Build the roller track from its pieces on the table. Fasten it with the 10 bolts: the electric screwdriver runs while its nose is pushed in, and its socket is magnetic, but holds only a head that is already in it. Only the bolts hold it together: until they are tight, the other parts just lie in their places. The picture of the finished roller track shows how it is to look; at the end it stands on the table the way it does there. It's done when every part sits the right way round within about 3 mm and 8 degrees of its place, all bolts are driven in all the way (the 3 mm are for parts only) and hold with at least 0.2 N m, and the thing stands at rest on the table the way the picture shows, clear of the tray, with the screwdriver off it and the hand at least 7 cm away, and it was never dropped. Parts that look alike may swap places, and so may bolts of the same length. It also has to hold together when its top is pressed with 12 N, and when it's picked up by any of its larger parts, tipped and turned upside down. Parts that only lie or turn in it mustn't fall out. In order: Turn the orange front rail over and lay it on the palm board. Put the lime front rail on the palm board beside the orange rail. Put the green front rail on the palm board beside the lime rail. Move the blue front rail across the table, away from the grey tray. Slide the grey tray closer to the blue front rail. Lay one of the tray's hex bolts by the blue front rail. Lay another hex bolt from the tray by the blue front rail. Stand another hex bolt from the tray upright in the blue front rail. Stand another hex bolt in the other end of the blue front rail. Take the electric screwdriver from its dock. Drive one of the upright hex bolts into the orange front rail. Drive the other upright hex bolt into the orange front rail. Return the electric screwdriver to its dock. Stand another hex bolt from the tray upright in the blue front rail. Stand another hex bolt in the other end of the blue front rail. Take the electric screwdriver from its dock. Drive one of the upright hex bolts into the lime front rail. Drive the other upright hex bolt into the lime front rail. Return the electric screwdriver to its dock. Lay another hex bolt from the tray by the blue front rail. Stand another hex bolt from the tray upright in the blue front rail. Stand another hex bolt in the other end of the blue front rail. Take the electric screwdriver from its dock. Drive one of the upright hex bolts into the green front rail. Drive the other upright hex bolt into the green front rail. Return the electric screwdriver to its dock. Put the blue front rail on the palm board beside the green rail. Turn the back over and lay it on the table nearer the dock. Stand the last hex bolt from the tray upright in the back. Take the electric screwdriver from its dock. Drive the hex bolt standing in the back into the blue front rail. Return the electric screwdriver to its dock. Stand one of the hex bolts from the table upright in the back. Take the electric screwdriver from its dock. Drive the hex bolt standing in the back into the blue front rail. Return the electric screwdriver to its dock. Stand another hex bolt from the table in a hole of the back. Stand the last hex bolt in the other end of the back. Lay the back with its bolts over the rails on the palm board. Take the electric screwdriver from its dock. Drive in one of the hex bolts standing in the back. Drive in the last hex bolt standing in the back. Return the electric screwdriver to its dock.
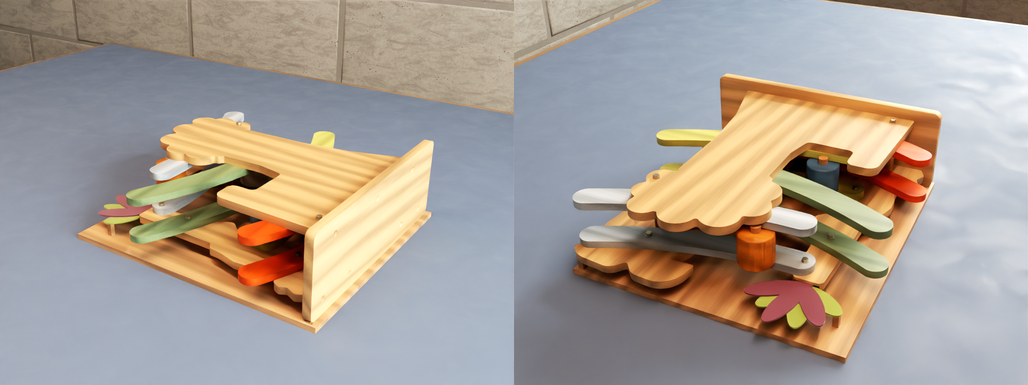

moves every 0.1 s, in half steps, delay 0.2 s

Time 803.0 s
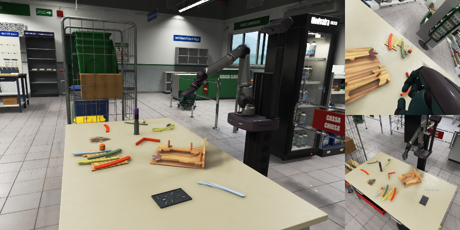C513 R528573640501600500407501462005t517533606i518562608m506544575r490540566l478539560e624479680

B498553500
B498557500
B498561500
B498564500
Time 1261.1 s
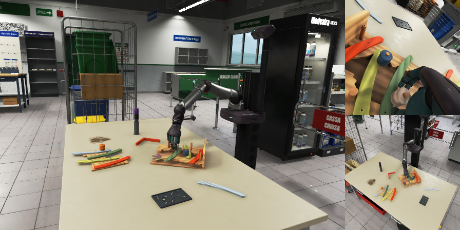C513 R509629605503600499467500406044t516517624i523576625m506576625r490540563l479539557e561542699

Rt499499500
Ri500501500l500500501
R502494501
R502488501m500501500
R502476501
R502466501t500498500i500502500m500502500
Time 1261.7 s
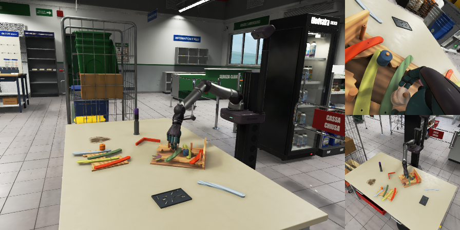C513 R509629605503600499467500406050t515514624i523579625m507579625r490540566l479539560e561542699

R503454502
R504448501
R503454502
R502466501
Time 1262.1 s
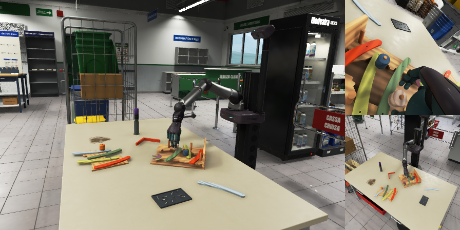C513 R509623605502600499467500406053t515513624i523581625m507581625r490540566l479539560e563538700

R501482503
hold
hold
hold
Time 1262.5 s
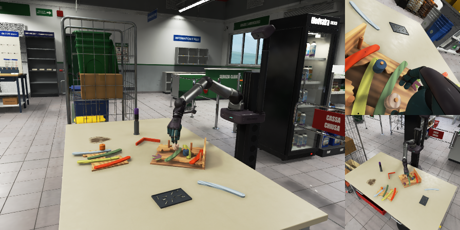C513 R509618605503600499467500406053t515513624i523581625m507581625r490540566l479539560e563536700

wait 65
R501496503
R501488503
R502478504
R502470504
R502470504
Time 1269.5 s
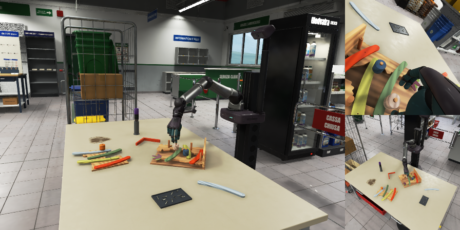C513 R509617605503600499467500406053t515513624i523581625m507581625r490540566l479539560e563536700

hold
R501490503
hold
R501496503
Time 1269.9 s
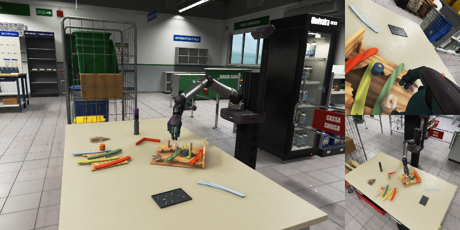C513 R509613605503600499467500406053t515513624i523581625m507581625r490540566l479539560e564534701

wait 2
B501502500
B505509500
B511521500
B518533500
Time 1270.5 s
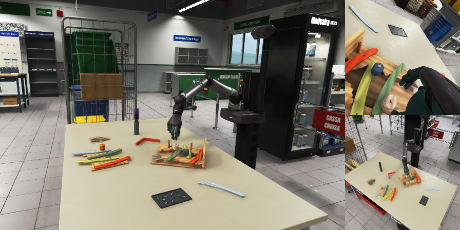C513 R509612605503600499467500406053t515513624i523581625m507581625r490540566l479539560e564534699

R502502497502500501500 B524543500
B528551500
B530555500
B531556500
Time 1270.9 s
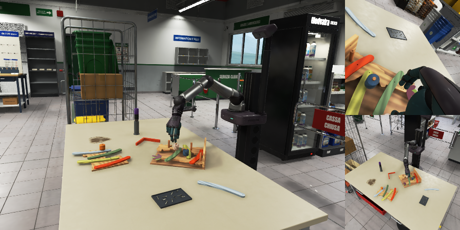C513 R507613588502600499467500406053t515513624i523581625m507581625r490540566l479539560e562534680

B530553500
B526547499
B521539500
B516529500
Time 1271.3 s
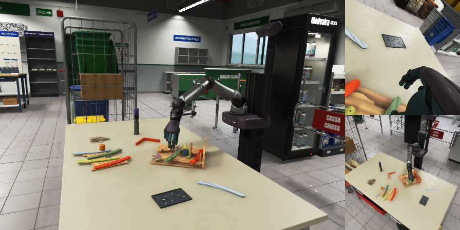C513 R504613561502600500467501406054t515513624i523581625m507581625r490540566l479539560e559533655

B510518500
hold
hold
hold
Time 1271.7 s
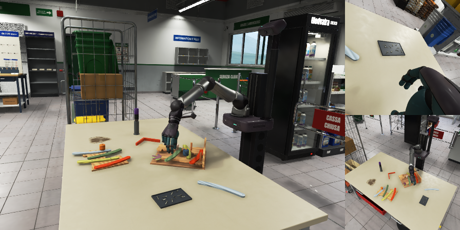C513 R503613549502600500467501406054t515513624i523581625m507581625r490540566l479539560e558533645

hold
hold
hold
hold
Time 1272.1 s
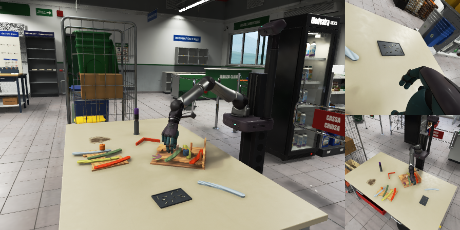C513 R503613550502600500467500406054t515513624i523581625m507581625r490540566l479539560e558534645

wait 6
Rt500499501i500501501
Rt500495501i498507501m499490496
Rt500486501i495514501m498474483
Rt500480499i494517499m499467465
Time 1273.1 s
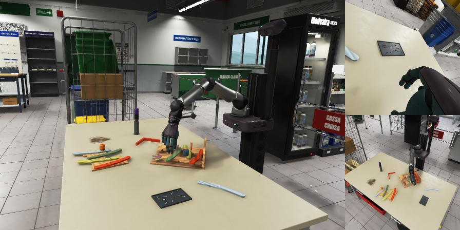C513 R503613550502600500467500406055t515511625i523583626m506579624r490540566l479539560e558533645

Rt500481498i494515498m501474456
Ri496511498
hold
Rm500500495
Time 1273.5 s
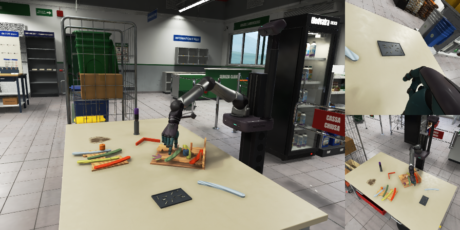C513 R503613550502600500467500406070t515489623i516604624m506544579r490540566l479539560e558533645

Rm500500498
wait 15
R502498501t501509501i500491501
R508498496500502500500t501511501i500488501
R516502487499504497500t500513501i500489500
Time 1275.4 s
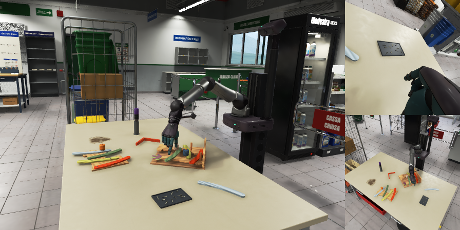C513 R503613550502600500467500406070t515488623i515603624m506543574r490540566l479539560e558533645

R529508471501506496500t500511497
R544520455502510494500t500512490i500492489
R562534438503512495500t501513483i501488482
R579546427503514495500i501490484
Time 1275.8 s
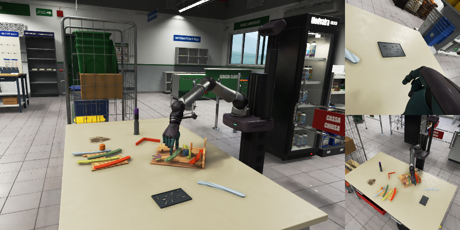C513 R506614546504600500465501406047t515505623i515590625m506543574r490540566l479539560e560534641

R587552426504514498500t499505494i500496495
R591552428502514501500t499504498i499498500m500500499r500500499l500500499
R594548433501512503500t500508498i500494499m500500497r500500497l500500497
R598542435499510504500t501512496i502490496
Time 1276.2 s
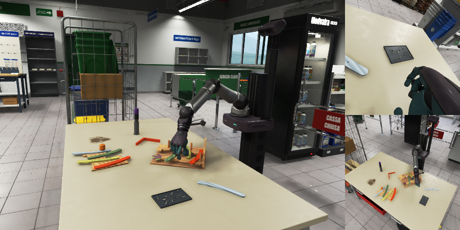C513 R519622534507600502457504410030t516516608i516577610m506543574r490540566l479539560e568538629

R601534434499508504500m500500497r500500497l501500497
R603530434499508504500t501498500i500502500m500500503r500500502l500500502
R605530435498508506500t500494501i499505501r500500502l500500502
R604530437497506505500
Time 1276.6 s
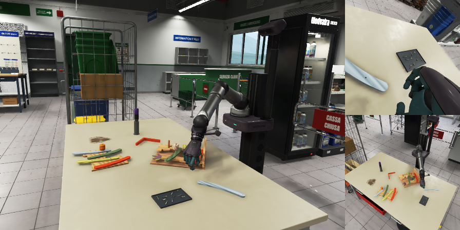C513 R535629522505600502452504412014t516527605i517568606m506544571r490540562l479539556e580540618

R598530442496506507500r500500502l500500501
R583528450l500500501
R567528460497504505500
R548522471
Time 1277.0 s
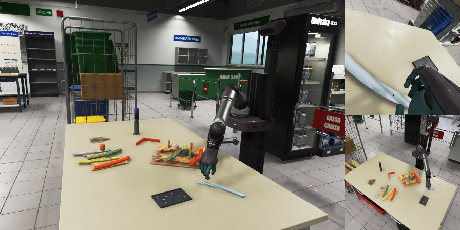C513 R552635511502600500448501414023t516521606i516573608m506543574r490540565l479539559e594544609

R531516482496500502500
R515508491
R506504499
hold
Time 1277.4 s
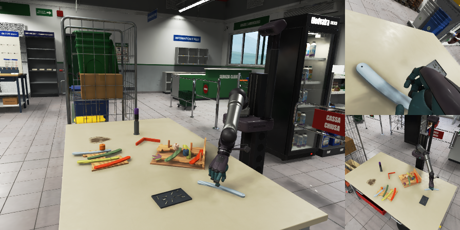C513 R560639505500600498447499415023t516521606i516573608m506543574r490540566l479539559e599548606

R502498501
hold
hold
hold
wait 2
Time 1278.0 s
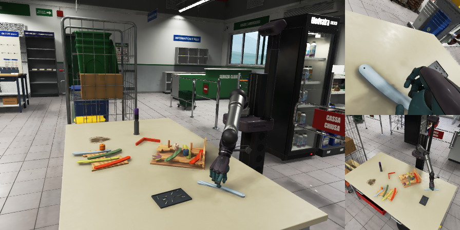C513 R561639505500600498448498415023t516521606i516573608m506543574r490540566l479539559e599548606

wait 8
R501500503
R501506503
R501512503
R501518503
R501520503
R502520504
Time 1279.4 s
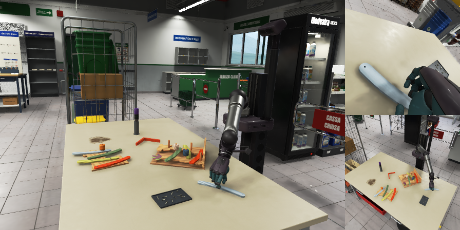C513 R560641505500600498448498415023t516521606i516573608m506543574r490540566l479539559e599550606

R502514504
hold
hold
Rt500502500i500499500
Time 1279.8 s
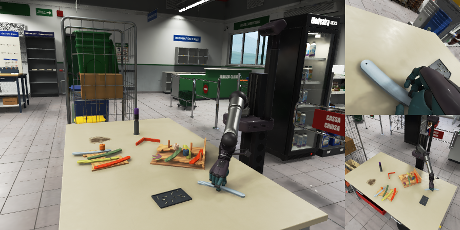C513 R560644505500600498448498415023t516520606i516573607m506543574r490540566l479539559e599551605

Rt500504500i500496499m500500499r500500499l500500499
Rt501508499i501492498m500500497r500500497l500500498
Rt501511497i502489496l501500497
Rt501511498i501491497m500500497r500500497
R501500503t501508498i501494498m500500497r500500497l501500497
Rm500500497
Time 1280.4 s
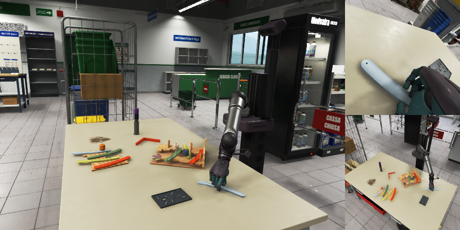C513 R561644505500600498448498415012t517527605i518566605m506544572r490540564l479539557e599552605

Rt501508498i501492498m500500497r500500497l500500498
Rt501509498i501491498m500500497r500501497l500500498
R501500503500502500500m500500497l500500498
Rt501510497m500500497r500501497l500501498
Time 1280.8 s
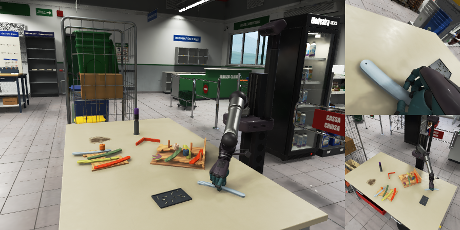C513 R561644505500600498448498415012t517528605i518566606m506544568r490540560l480539554e599551605

R501500503m500500497
R499498504m500501498r500501498
R499490504i502491496m500501498l500501499
R498482503r500501499
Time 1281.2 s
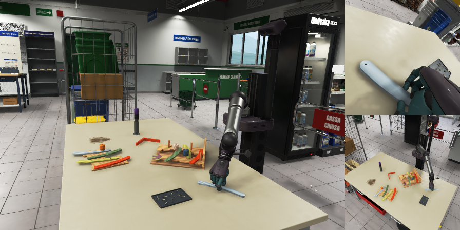C513 R561644505500600498447498415011t517528606i518566607m506544564r490541557l479540552e599551605

R501474503t502511496i502489496r500501499
R502470501l500501500
R503474502r500501499
R502480501
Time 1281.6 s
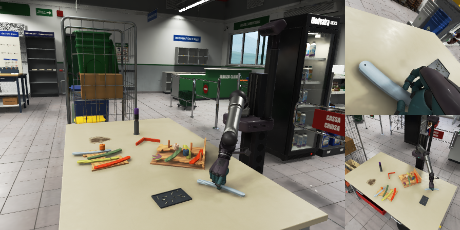C513 R560641505500600498447498415012t517528606i518565607m506545563r490542556l479541551e599549606

R501488503
hold
hold
hold
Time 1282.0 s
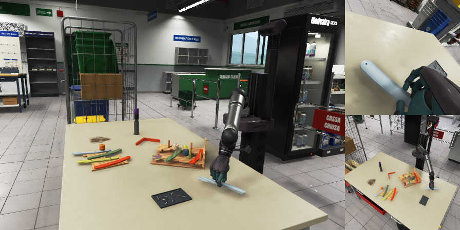C513 R560638505500600498447498415012t518528607i518565608m506545563r490543556l479542551e599548606

Rt500512495
hold
hold
hold
hold
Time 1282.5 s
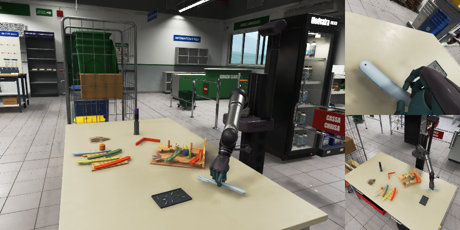C513 R560638505500600498447498415012t517528607i518565608m506545563r490543556l479542551e599547606

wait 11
Ri502489495
hold
hold
hold
hold
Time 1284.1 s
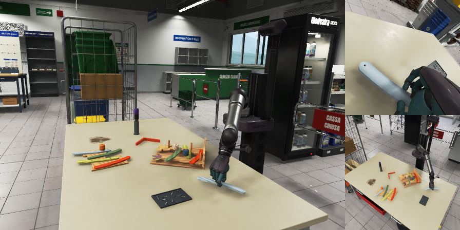C513 R560638505500600498447498415012t517528607i518565608m506545563r490543556l479542551e599548606

hold
Rt502511495
hold
hold
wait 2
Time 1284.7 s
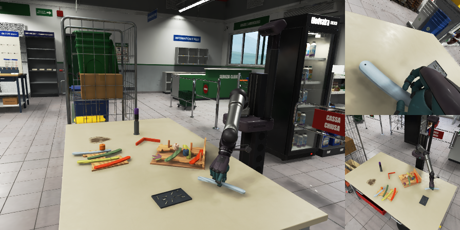C513 R560638505500600498447498415012t518528607i518565608m506545563r490543556l479542551e599548606

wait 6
R502492504502502501500
R505486511504504501500
R515476522509510501500
R528466538512516500500
R538460559516524501500
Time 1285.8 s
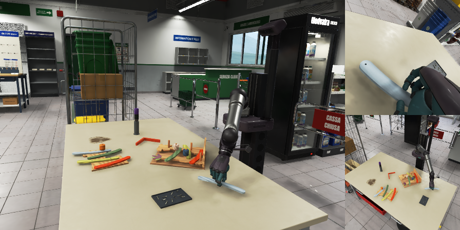C513 R561637506500600500446500416012t518528607i518565608m506545563r490543556l479542551e601546606

R545462580519532503500
R551470601519536503500
R555478613516536505500
R555484620510536507500
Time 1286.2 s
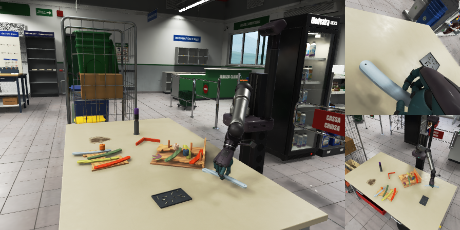C513 R567632516500600509434507425012t518528607i518565608m506545563r490543556l479542551e612533608

R553488623506534509500t500511495
R547494625500532507500
R540504625494532506500
R533512625488530504500i501489494
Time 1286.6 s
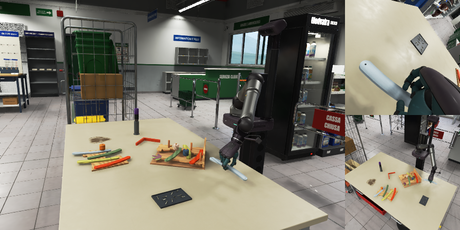C513 R576629536498599514420507441012t517528607i518565608m506545563r490543556l479542551e630521613

R530518625484528502500
R528526617481524500500
R524536602479520498500
R516542578482516498500
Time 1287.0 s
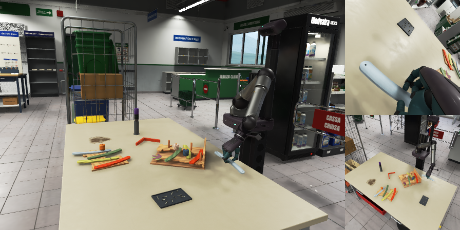C513 R582632557498600507410502456012t517528607i517565608m506545563r490543556l479542551e646516619

R506542552487510498500
R501538532492506497500
R501530517
R501522510
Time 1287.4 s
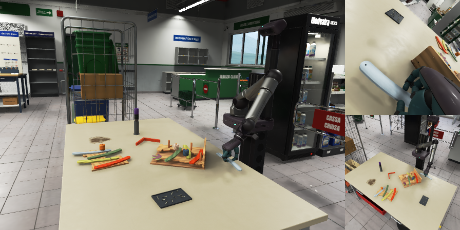C513 R585639569500600497407498464012t517528607i517565608m506545563r490543556l479542551e655521618

R499514504
R498510503
R497504501
hold
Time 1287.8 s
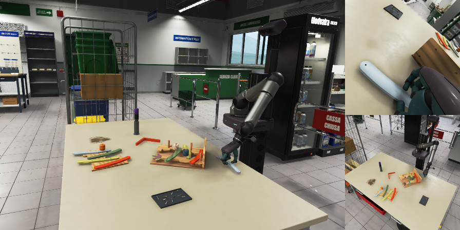C513 R585643570500600496406499465012t517528607i517565608m506545563r490543556l479542551e656523617

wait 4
Rt500507497i501493496
Rt500502499i500498499
Rt500498500i500501500
Rt500496501i500504500
